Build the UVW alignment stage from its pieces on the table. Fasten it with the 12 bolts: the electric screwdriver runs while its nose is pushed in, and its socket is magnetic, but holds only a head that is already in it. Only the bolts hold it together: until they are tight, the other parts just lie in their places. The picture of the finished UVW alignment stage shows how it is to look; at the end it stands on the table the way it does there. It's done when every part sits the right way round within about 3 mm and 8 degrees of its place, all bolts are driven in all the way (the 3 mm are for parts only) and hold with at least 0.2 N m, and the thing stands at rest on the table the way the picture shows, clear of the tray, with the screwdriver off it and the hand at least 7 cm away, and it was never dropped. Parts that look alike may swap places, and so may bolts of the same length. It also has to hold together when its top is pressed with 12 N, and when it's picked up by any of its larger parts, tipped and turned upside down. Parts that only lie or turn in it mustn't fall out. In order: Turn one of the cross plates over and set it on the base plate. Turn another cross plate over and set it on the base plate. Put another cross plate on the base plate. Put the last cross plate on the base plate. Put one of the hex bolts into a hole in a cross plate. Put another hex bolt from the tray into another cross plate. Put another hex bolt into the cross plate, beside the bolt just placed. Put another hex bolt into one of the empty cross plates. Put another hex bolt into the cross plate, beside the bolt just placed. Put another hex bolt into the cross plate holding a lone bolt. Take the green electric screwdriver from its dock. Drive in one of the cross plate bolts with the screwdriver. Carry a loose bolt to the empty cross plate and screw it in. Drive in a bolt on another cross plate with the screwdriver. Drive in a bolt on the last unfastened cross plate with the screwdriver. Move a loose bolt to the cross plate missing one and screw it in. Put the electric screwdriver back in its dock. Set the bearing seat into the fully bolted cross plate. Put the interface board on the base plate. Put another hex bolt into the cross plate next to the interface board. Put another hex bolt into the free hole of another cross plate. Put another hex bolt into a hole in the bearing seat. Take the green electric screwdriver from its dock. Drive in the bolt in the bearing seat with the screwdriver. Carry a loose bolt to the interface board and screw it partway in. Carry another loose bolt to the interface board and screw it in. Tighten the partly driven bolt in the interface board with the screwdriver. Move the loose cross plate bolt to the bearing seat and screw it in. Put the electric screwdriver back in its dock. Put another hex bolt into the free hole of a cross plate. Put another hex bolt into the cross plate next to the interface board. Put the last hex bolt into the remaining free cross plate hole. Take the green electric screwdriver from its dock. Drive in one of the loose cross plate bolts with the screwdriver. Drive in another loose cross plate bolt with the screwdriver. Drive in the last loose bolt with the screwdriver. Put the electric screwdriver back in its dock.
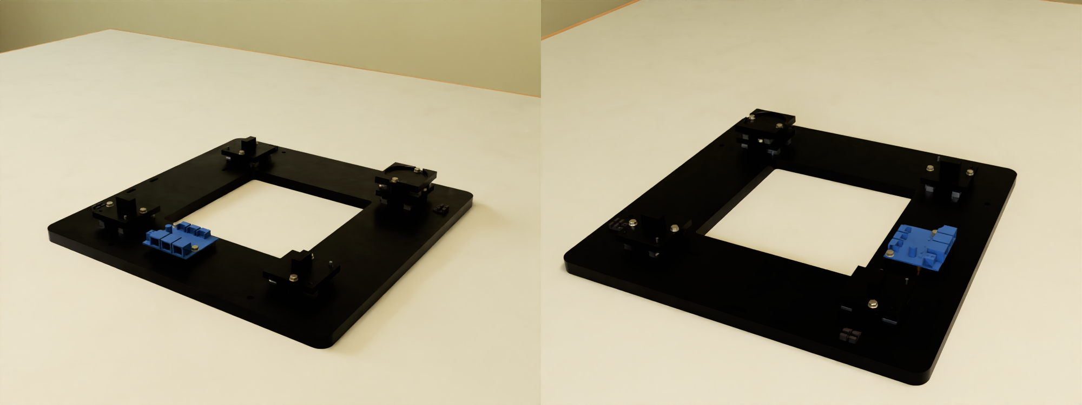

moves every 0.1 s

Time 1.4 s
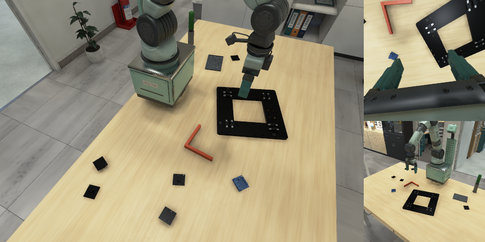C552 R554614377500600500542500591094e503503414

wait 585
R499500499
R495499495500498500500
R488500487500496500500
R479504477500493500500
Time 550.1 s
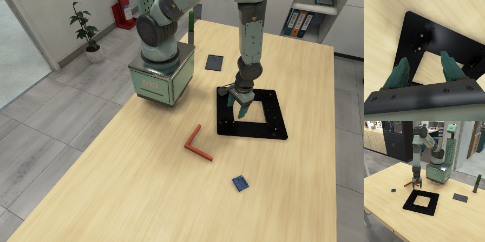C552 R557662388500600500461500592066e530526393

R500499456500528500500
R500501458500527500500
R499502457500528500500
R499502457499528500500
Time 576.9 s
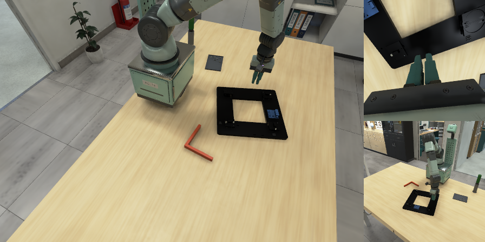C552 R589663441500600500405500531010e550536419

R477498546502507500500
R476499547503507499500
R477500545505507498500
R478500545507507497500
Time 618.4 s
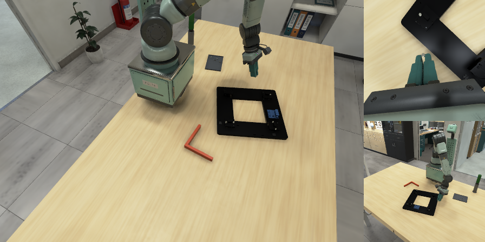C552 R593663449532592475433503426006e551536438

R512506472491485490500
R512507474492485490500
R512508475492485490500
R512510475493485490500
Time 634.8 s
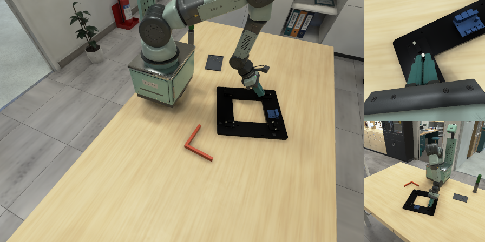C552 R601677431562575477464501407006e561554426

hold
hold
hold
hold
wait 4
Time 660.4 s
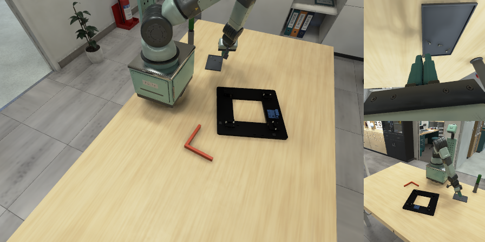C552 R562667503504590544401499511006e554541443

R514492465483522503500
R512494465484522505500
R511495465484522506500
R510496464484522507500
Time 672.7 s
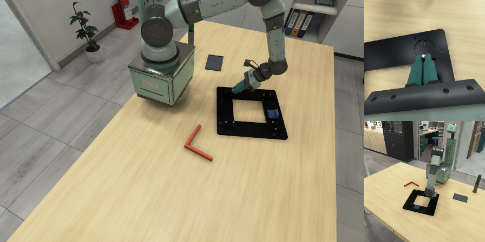C552 R565674434435576509510498599006e563559437

hold
hold
hold
hold
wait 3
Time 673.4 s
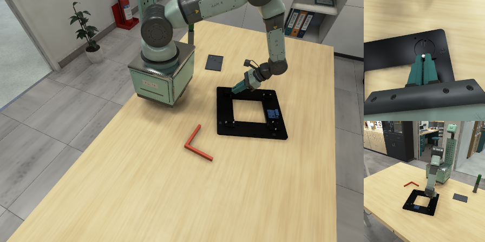C552 R565674434435576509510498599006e563559437

hold
hold
hold
hold
hold
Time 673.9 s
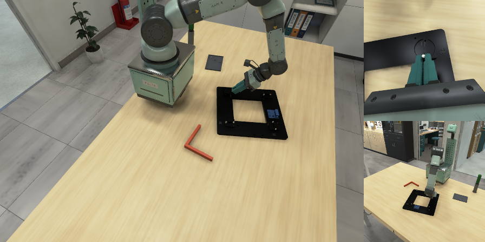C552 R565674434435576509510498599006e563559437

hold
hold
hold
hold
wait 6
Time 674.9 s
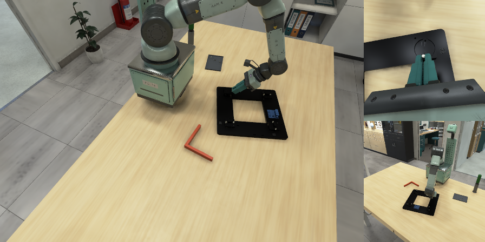C552 R565674434435576509510498599006e563559437

R501501500
R501502500500500500506
hold
hold
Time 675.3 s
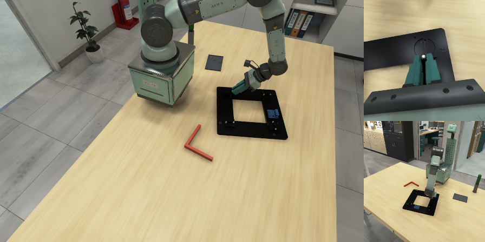C552 R565674434435576509510498599012e563559437

hold
R500498500
R501493499
R503488499
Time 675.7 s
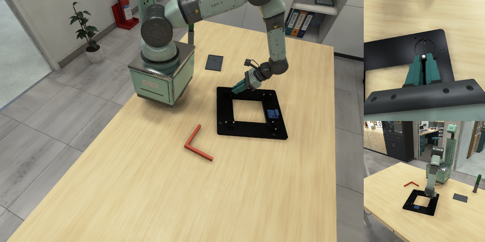C552 R565673434435576509510498599012e563558437

R502491500e498493489
Re499497478
Re500500472
Re499501473
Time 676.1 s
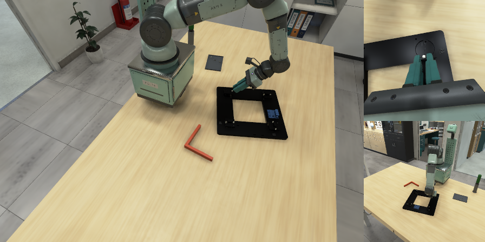C552 R566671434435576509510498599012e562556430

Re499502473
R500490502500500500540e496494479
R500471505500500499540
R499459510500499498540
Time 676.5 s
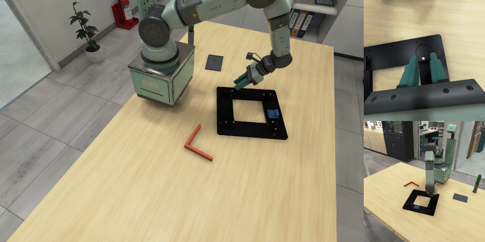C552 R566663435436577508510498599034e560552422

R496457517500499497536
R493459525500498496500
R493462530500498495500
R492464536499497495500
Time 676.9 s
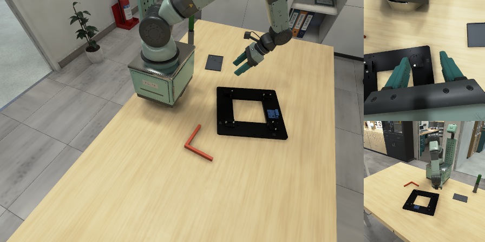C552 R563646447441581506507497600062e551536428

R490468538499497494500
R488472541500497493500
R488475543500497493500
R487479544500497493500
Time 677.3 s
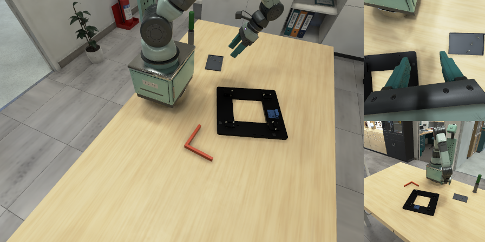C552 R559634465450587503502498600062e541524437

R486481543500497493500
R485483544500497493500
R483484547500497492500
R482486548500497492500
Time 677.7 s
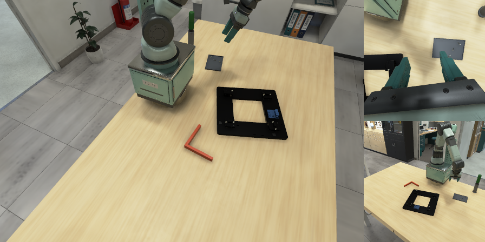C552 R552627484460592500497499600062e532517446

R481489547501496492500
R480492545501496493500
R477492546501497493500
R476492545501497492500
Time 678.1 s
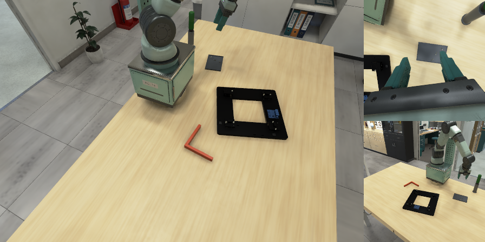C552 R544624504470595499492499600062e524514455

R475493545501497492500
R475495544501497492500
R476497542501497492500
R475497541501496493500
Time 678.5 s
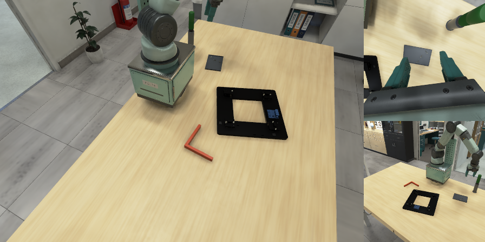C552 R533622522482598498487499599062e517513465

R473498541501496493500
R473500541501497492500
R470501542501497492500
R471502539502497493500e491509522
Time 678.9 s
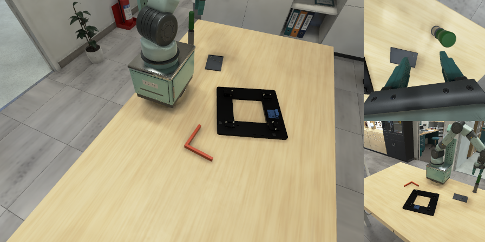C552 R522622540493600498482500598062e510515476

R474503534502497494500e497510519
R480505526501498495500
R487507516501498496500
R493506508
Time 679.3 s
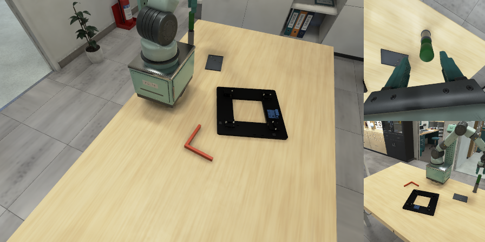C552 R514624550500600500479500598062e508518483

hold
R500500501
hold
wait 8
R500503500
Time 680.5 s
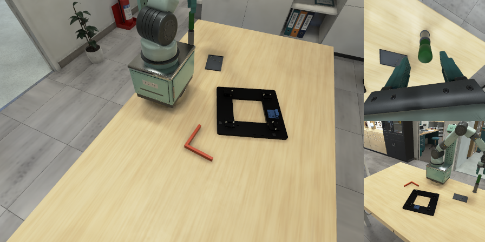C552 R514624550500600500479500598062e508519484

R500516501
R500530501
R500535501
R499531500
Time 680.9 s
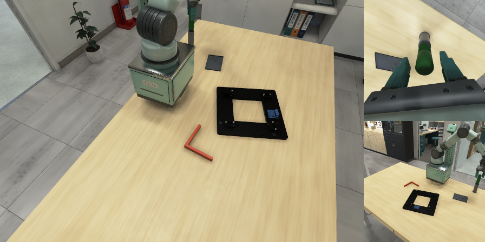C552 R514636551500600500479500598062e510523489

R500524500
R500519500
R500514500
R500509500
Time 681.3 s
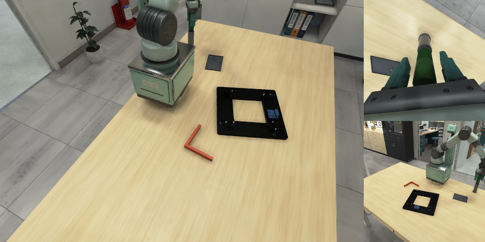C552 R514643551500600500479500598062e511527493

hold
R500502500
R500500500
R500500500500500500460
R500499500500500500460
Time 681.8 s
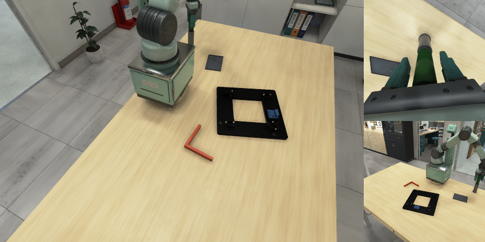C552 R514644551500600500479500598062e511528493

R500500500500500500460
hold
R500500500500500500460
R500500500500500500466
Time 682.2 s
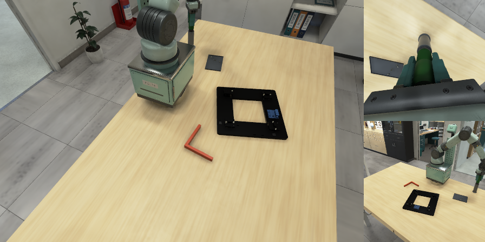C552 R514644551500600500479500598033e511528493

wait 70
R500497499
R500490499
R501479500
R501464501
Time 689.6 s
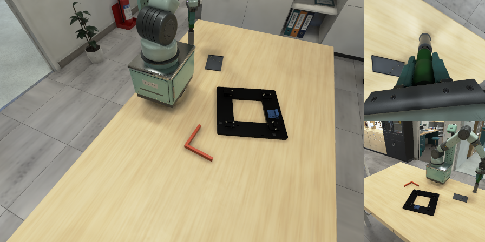C552 R514640551500600500479500598033e510526491

R502453500
R501447500e498480476
R502446498e503482474
R506452493500502500500e504484474
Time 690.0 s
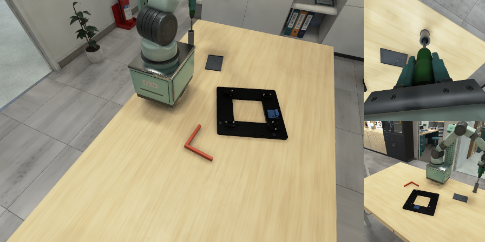C552 R515619550500600500479500598033e509517481

R512463484500505500500
R522478471500508500500
R528494461500510500500
R531502456500512500500
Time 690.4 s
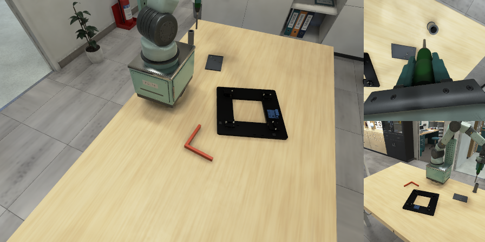C552 R523609539500600500489500599033e509510469

R531505455499512500500
R531506454499512500500
R528505455500512500500
R526505453500512500500
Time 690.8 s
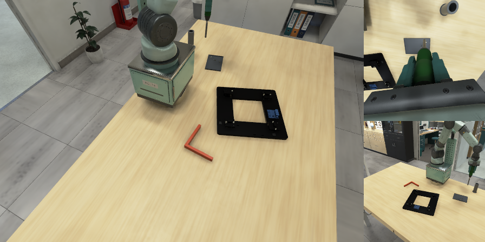C552 R535612519500600500507500600033e508506458

R524506453500511500500
R524507452499511500500
R524507450499512500500
R523507449500512500500
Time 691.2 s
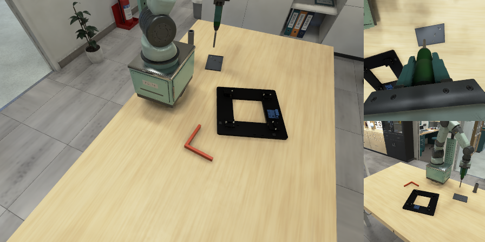C552 R545615498500600500524500597033e506504450

R522507448500512500500
R521507448500512500500
R519508450499512500500
R517508451499512499500
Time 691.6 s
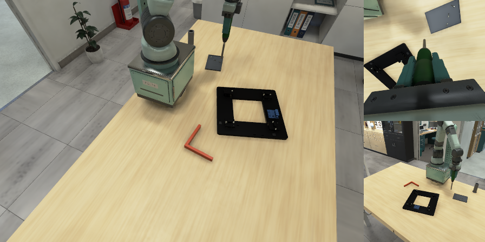C552 R554619477500600500541500591033e506503443

R516509449500513500500
R514509450500512500500
R514511447499512500500
R513513449499512500500
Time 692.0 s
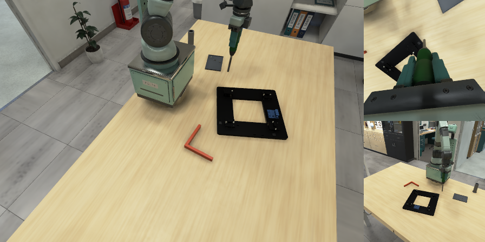C552 R560623454500600500557500582033e509503437

R512514450500512500500
R510515456500511500500
R508514466500509499500
R504512479499505500500
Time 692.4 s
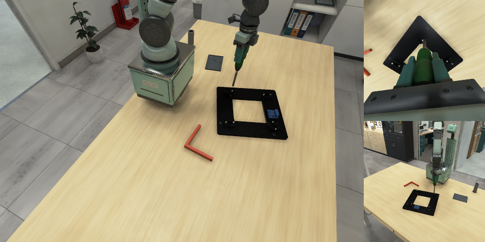C552 R564630436500600500570500572033e515506431

R501508491499502500500
R501503498
hold
hold
hold
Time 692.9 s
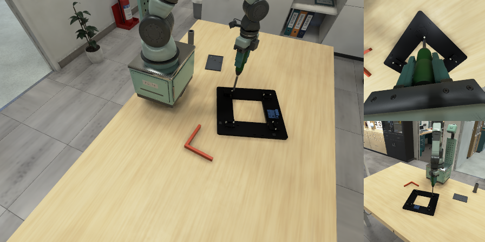C552 R564632433500600500571500571033e517507430

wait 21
R500500501
R498502502
R497504504
R497504503
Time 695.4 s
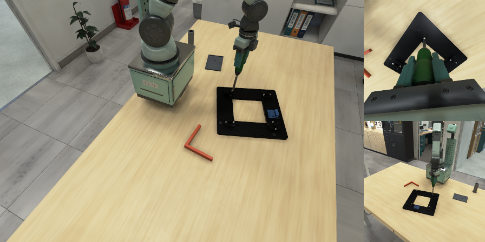C552 R563633434500600500571500571033e518507430

R499503502
R500502501
R500502501
R500501500
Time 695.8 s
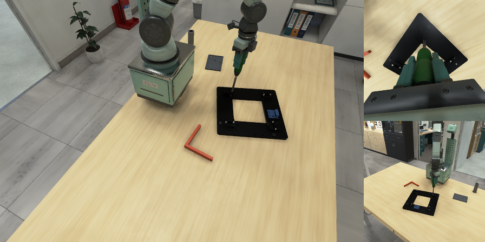C552 R563635435500600499571500571033e519507431

R501501500
hold
R500501501
hold
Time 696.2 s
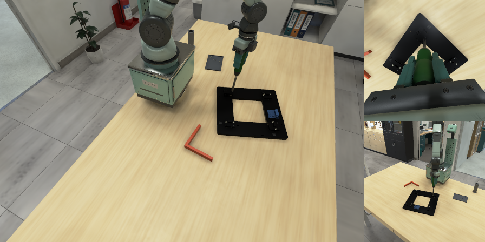C552 R563635435500600499571501571033e519508431

R499502500
R499504500
R499505500
R500506500
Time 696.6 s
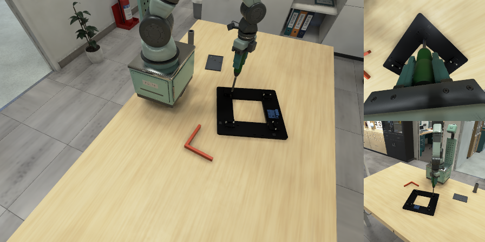C552 R563635435500600499571500571033e519508431

R500507500
hold
R500504500
hold
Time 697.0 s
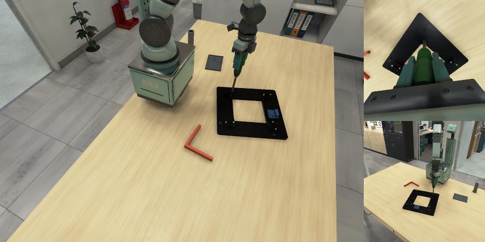C552 R563636435500600499571501571033e520508431

R500504501
hold
hold
hold
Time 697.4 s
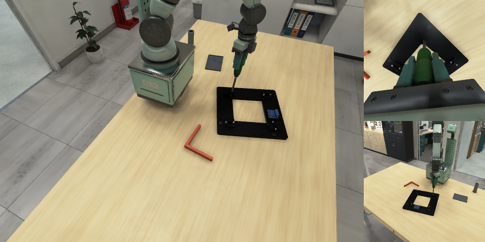C552 R563636435500600499571501571033e520508431

hold
hold
hold
R500504500
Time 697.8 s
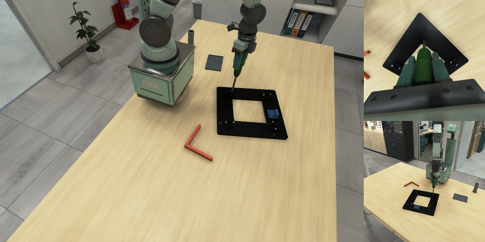C552 R563636435500600499571501571033e520508431

hold
hold
hold
hold
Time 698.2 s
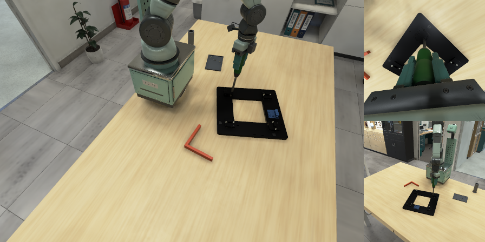C552 R563637435500600499571501571033e521508431

hold
R499504500
hold
R499503500501501500500
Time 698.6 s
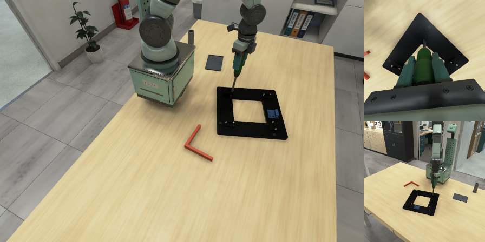C552 R563637435500600499571501571033e521508431

hold
R500504500
hold
hold
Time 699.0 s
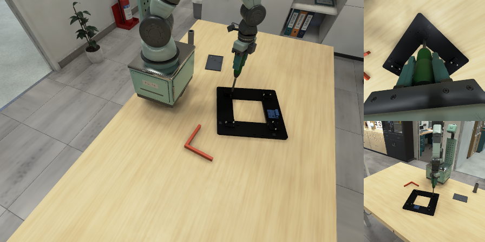C552 R563637435500600499571501570033e521509431

hold
hold
hold
hold
